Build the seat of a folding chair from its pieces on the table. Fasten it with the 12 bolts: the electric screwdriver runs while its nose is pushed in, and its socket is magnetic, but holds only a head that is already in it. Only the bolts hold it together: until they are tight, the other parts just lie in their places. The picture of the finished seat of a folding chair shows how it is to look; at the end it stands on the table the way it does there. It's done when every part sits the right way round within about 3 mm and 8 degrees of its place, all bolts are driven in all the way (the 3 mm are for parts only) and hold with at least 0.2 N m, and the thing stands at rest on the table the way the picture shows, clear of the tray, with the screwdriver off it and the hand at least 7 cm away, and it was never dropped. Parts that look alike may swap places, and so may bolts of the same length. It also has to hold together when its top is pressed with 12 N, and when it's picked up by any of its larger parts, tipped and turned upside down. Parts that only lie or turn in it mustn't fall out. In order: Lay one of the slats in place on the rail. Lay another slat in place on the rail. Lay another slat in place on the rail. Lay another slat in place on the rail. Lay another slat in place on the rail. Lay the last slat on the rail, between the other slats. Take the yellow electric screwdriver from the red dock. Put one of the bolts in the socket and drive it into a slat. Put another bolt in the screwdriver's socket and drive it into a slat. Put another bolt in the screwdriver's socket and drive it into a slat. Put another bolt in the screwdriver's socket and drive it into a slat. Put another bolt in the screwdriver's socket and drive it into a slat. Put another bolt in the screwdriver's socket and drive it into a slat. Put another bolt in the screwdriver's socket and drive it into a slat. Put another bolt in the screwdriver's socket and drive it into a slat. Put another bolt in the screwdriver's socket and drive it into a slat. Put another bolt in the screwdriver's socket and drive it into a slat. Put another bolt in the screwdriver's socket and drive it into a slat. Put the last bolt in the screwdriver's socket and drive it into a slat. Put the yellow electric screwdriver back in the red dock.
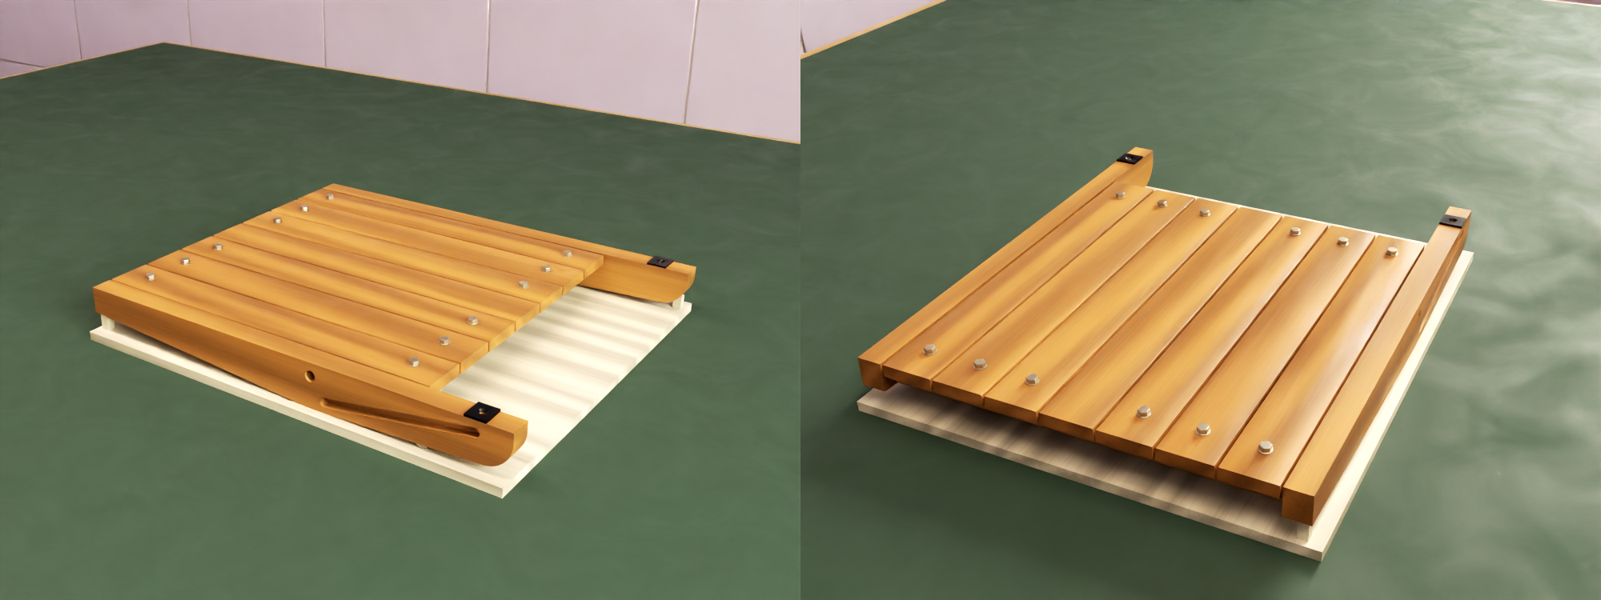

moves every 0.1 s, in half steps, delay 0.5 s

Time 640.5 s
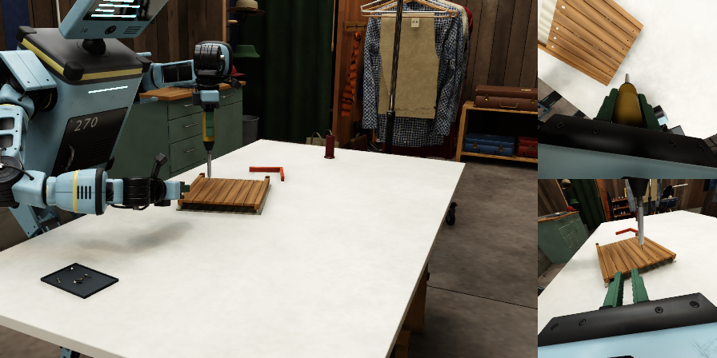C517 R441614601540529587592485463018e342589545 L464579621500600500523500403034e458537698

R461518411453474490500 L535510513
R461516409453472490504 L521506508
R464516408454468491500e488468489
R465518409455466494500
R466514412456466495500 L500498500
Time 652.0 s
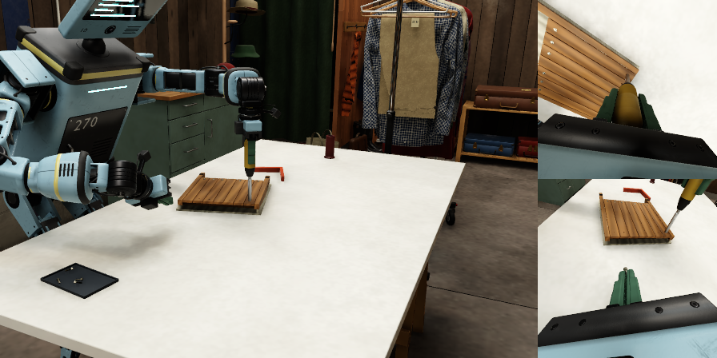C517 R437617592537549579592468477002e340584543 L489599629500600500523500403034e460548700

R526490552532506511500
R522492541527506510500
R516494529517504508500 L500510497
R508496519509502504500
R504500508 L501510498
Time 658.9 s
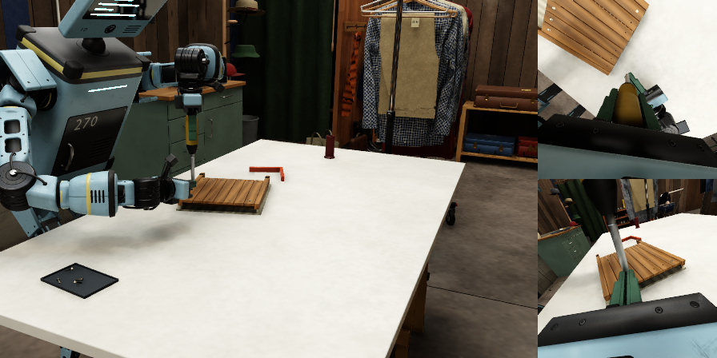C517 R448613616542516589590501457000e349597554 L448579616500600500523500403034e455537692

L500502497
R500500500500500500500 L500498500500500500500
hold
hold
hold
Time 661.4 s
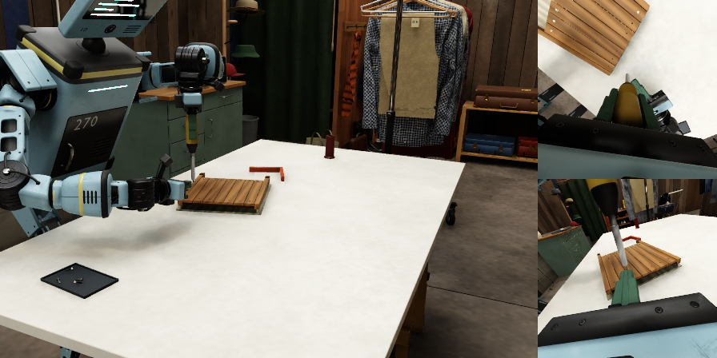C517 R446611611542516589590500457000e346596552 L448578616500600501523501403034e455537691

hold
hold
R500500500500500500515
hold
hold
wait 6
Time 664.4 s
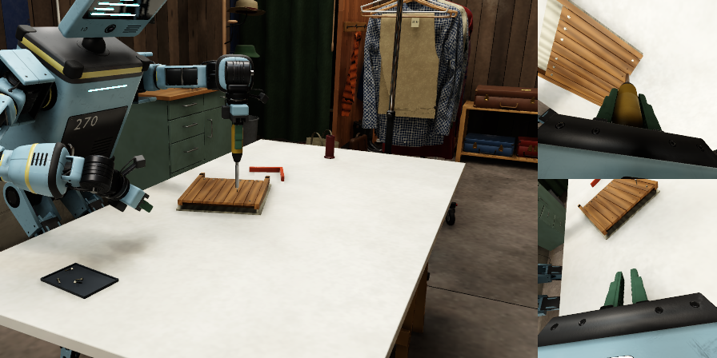C517 R420619572531569566579520442013e325570537 L481588629500600499523499403034e461543704

R443518413466518525495
R440514413465518524500e478476499
R441510419464518521500
R447508431468516516500 L500498500
R459506447476512512500
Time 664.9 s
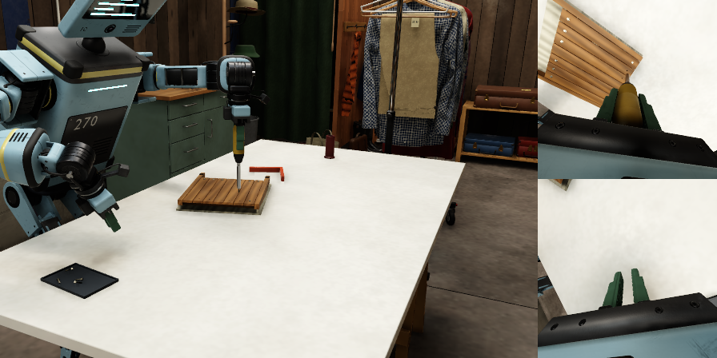C517 R404624548518591536563518424016e317563535 L481588629500600499523499403034e461543704

R473504465486508509503
R487502480491504506500
R496500492496502502496
hold
hold
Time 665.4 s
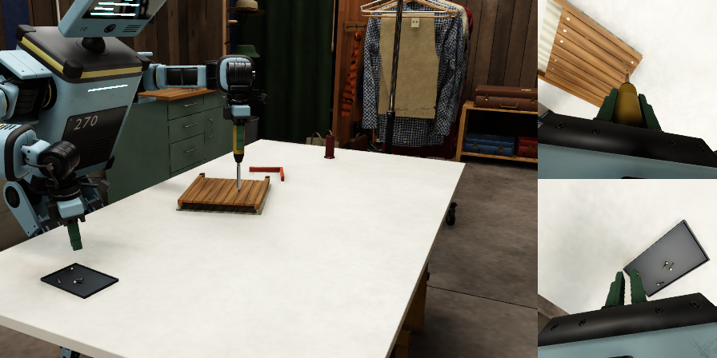C517 R389627527503600505547503412011e312558535 L481588629500600499523499403034e461543704

hold
hold
hold
hold
hold
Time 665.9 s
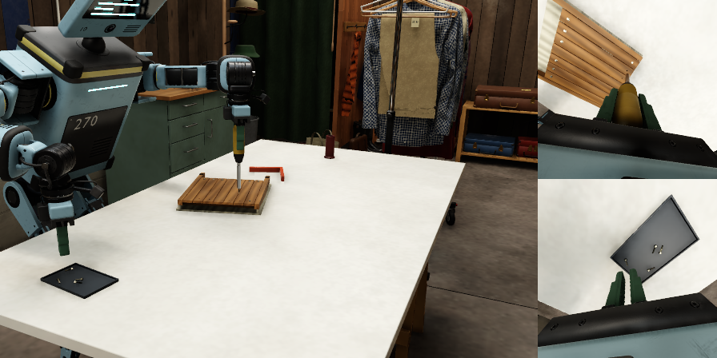C517 R386627523500600500545500410010e311558536 L481588629500600499523499403034e461543704

hold
hold
hold
hold
hold
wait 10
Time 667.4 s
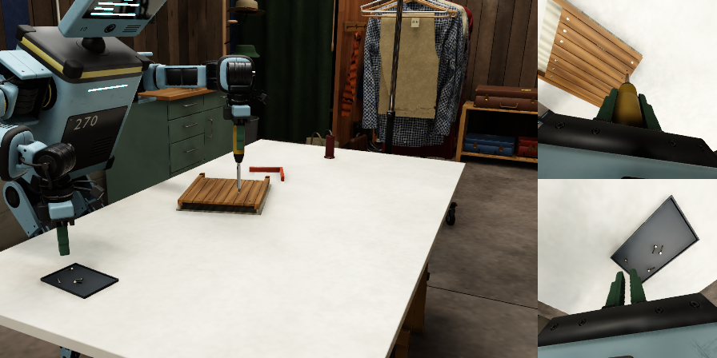C517 R386627523500600500545500410010e311558536 L481588629500600499523499403034e461543704

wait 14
R500504500
R505512504
R511522506
R517532510
R519536512
R514530508
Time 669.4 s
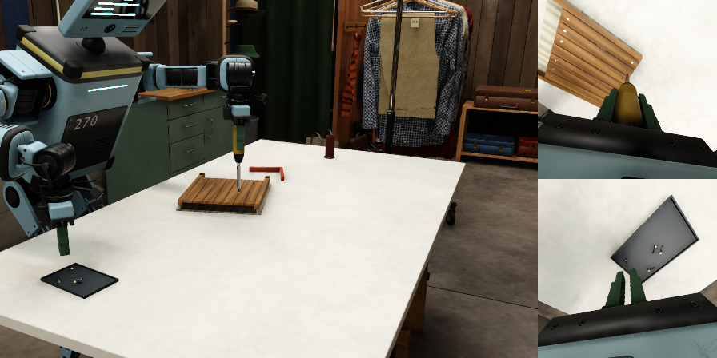C517 R387627523500600500545500410010e312558536 L481588629500600499523499403034e461543704

R506522505
R502518501
R498514499
R498510499
R500506500
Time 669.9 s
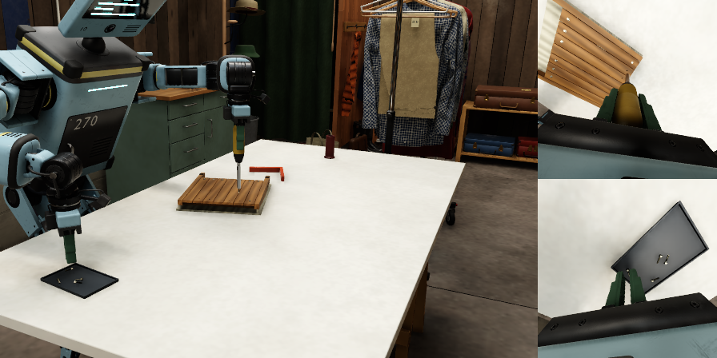C517 R390635525500600500545500410010e316562535 L481588629500600499523499403034e461543704

hold
hold
R500500500500500500497
hold
hold
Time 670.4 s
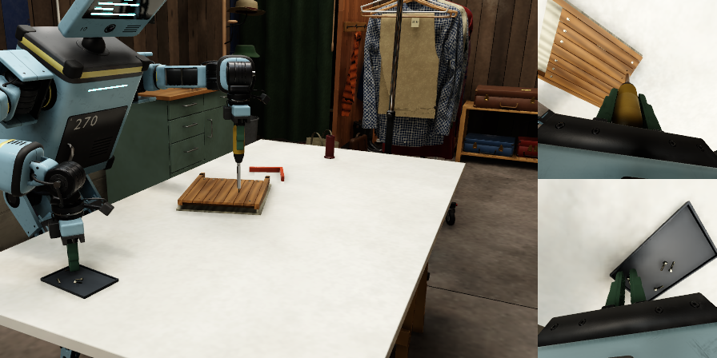C517 R390639525500600500545500410010e317563536 L481588629500600499523499403034e461543704

hold
R501500498500500500497
R506500495
R510500490
R510500490
R507498490
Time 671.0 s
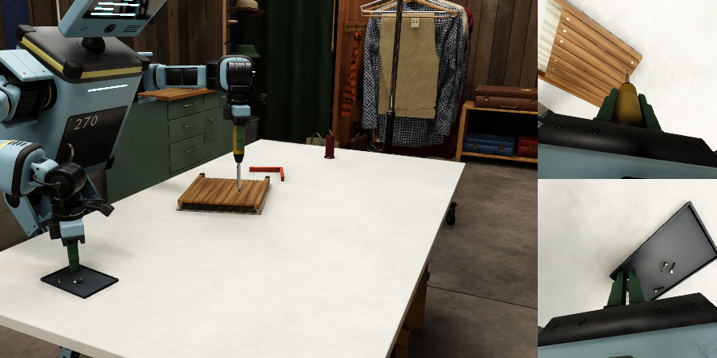C517 R391639525500600500545500410007e317563536 L481588629500600499523499403034e461543704

hold
R501500498500500500504
hold
R500498500
R500492500
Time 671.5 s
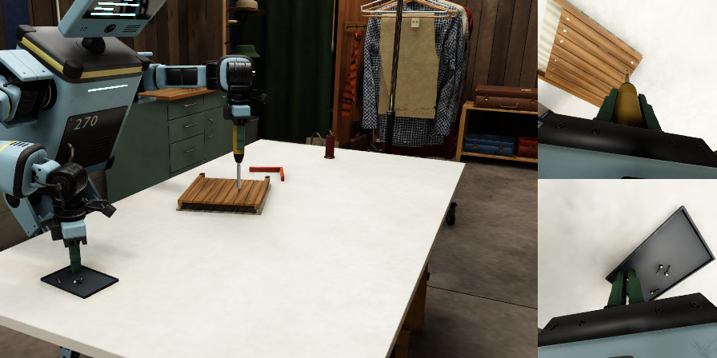C517 R393639523500600500545500410006e319564536 L481588629500600499523499403034e461543704

R498482499
R495472496
R490464493
R486464492
R485468494
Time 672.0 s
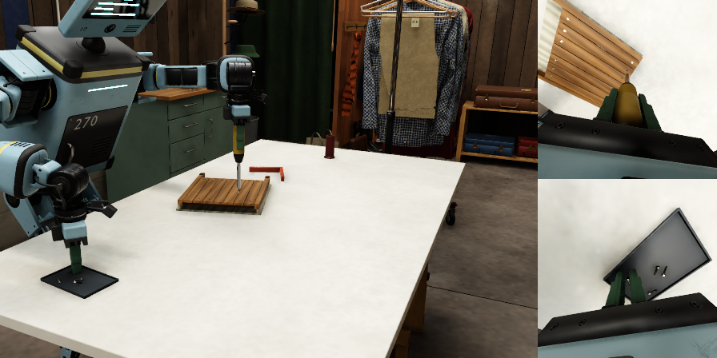C517 R393638523500600500545500410010e319564536 L481588629500600499523499403034e461543704

R489478494
R492488497
hold
hold
hold
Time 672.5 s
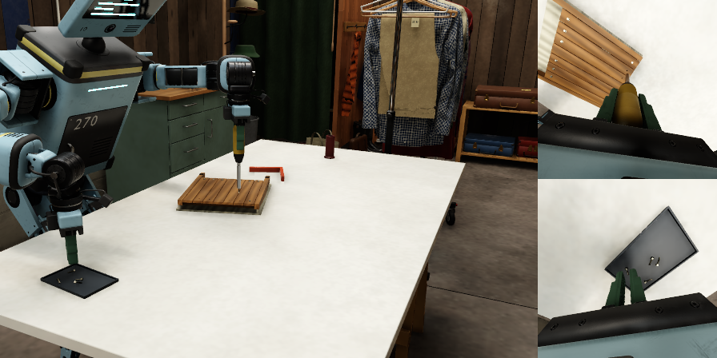C517 R391630522500600500545500410010e315561535 L481588629500600499523499403034e461543704

hold
hold
hold
hold
hold
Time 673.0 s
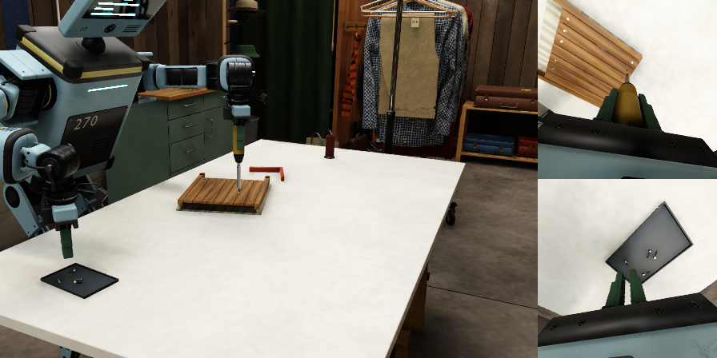C517 R389628521500600500545500410010e314560535 L481588629500600499523499403034e461543704

hold
hold
hold
hold
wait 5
R498506499 L502504501
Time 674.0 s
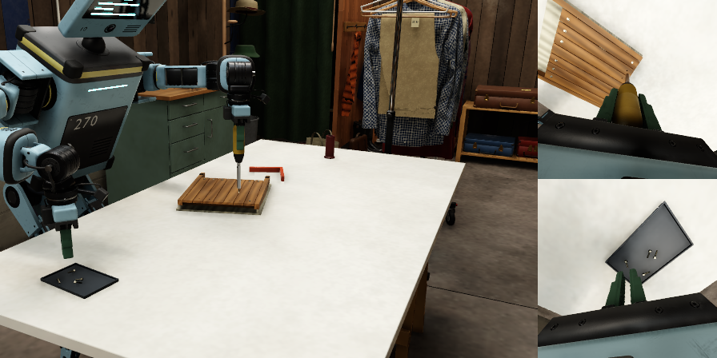C517 R389628521500600500545500410010e314560535 L481588629500600499523499403034e461543704

R496520499500498500500 L502516504
R496534499500496500500 L501524506
R497542500500496500500 L499524502
R499538502e506504499 L500518500
R497526500 L500514500
R498514499 L499508502
R498508499 L499506502
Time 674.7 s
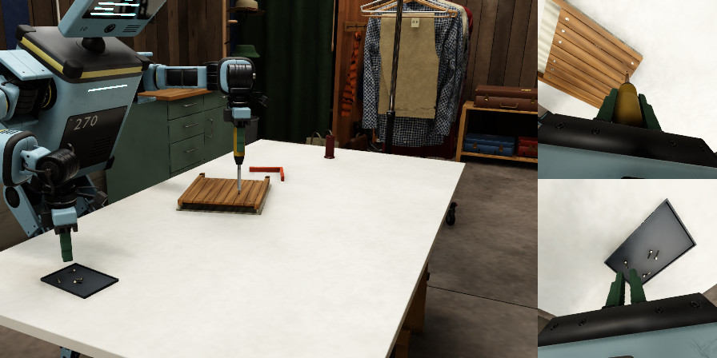C517 R389632521500600500546500411010e315561535 L481591630500600499523499403034e461545704

R500506500 L500506500
L502510501
L502512501
L503512500
L503512500
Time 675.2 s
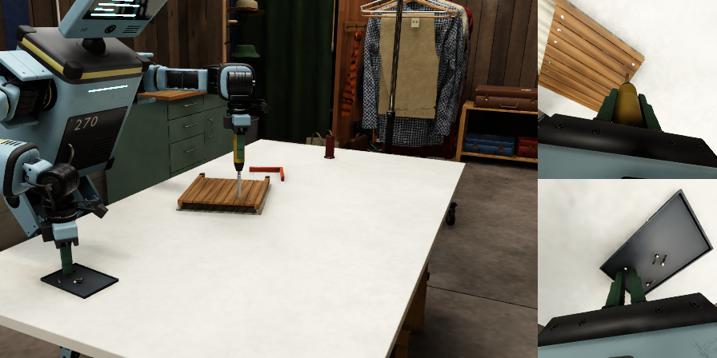C517 R388639521500600500547500411010e316562535 L481595630500600499523499403034e461547705

L502512501
hold
L500510503
hold
L500510500
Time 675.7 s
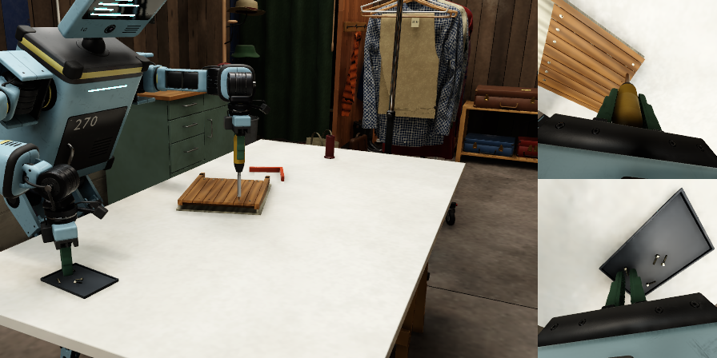C517 R388639521500600500547500411010e316562535 L481596630499600499523499403034e461548705

hold
L503510500
hold
L502510501
hold
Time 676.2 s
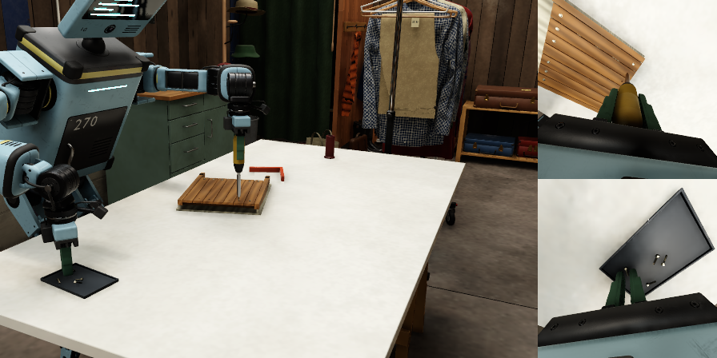C517 R388639521500600500547500411010e316562535 L481596630500600499523499403034e461548705

hold
hold
L502510501
hold
hold
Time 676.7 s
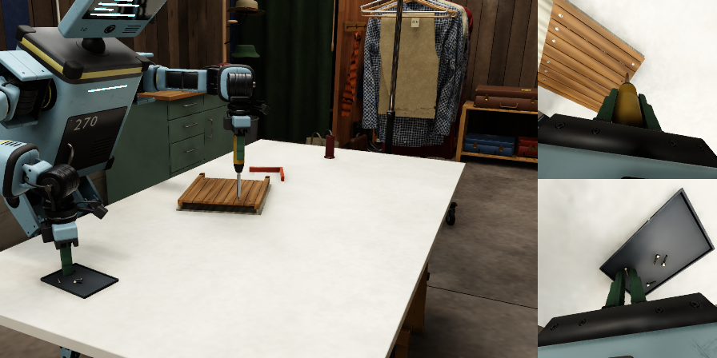C517 R388639521500600500547500411010e316562535 L481596630499600499523499403034e461548704

hold
hold
hold
hold
L502508501
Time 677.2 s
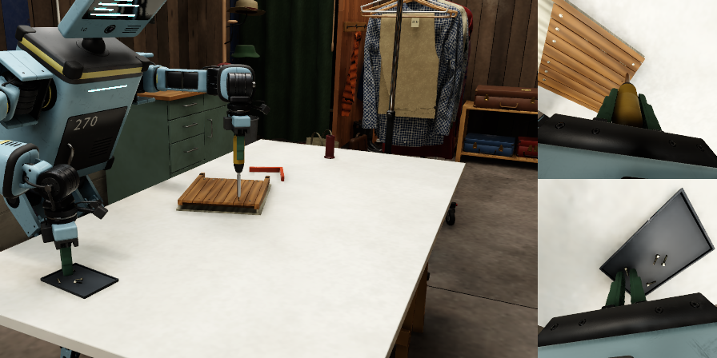C517 R388639521500600500547500411010e316562535 L481596630500600499523499403034e461548705

L502502501e500492500
L502496501
L502494501
L500494503
hold
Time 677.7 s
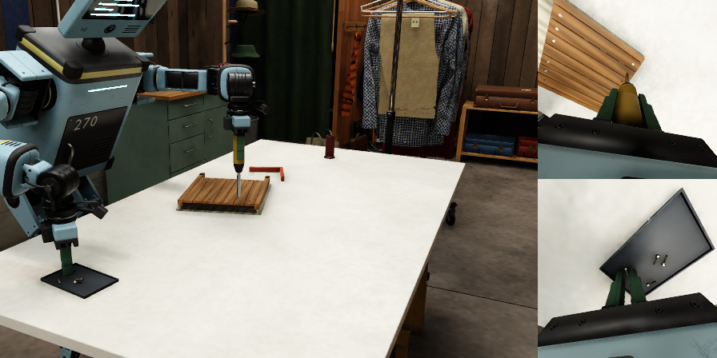C517 R388639521500600500547500411010e316562535 L481596630499600499523499403034e461548705

L498498499
L501504498
L501506498
L500508500
L500510500
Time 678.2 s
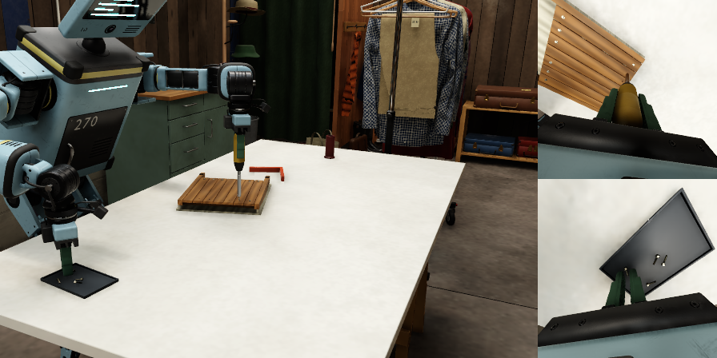C517 R388639521500600500547500411010e316562535 L481595630500600499523499403034e461546705

L501512498
L503510500
L503510500
L502500501
hold
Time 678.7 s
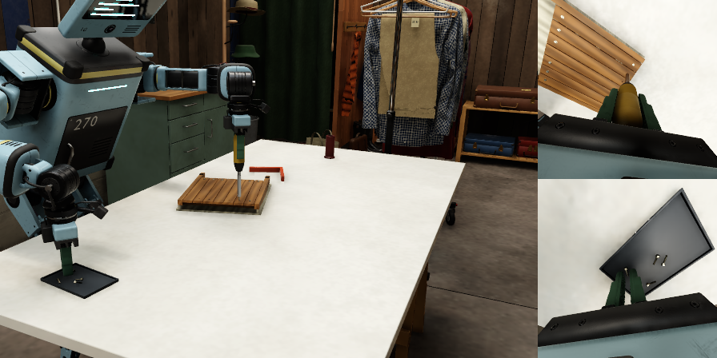C517 R388639521500600500547500411010e316562535 L481595630500600499523499403034e461547705

L499498502
hold
L498498499
L500498497
hold
